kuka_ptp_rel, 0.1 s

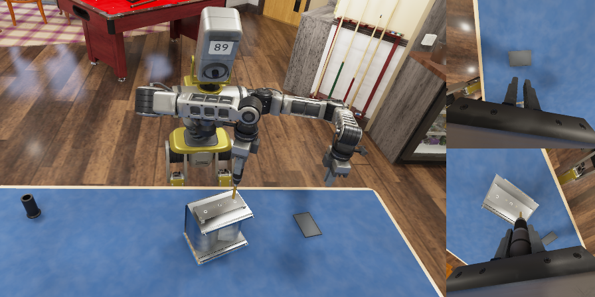R joints 122 4 -96 73 -58 96 5, 421 38 1122, -1 0 -100, -90 44 1, 30. L joints 96 71 -79 98 -85 106 -73, 418 383 1022, 0 0 -100, 98 -20 0, 13. Torso joints 378. Base. Camera 1080 -210 1759, -74 21 -63, 19 98 11

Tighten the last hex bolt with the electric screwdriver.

R: PTP_REL {A1 -0.25, A2 -1.50, A3 0.01, A4 -1.68, A5 -0.11, A6 0.05, A7 -0.15}
R: GRIP(19.9)
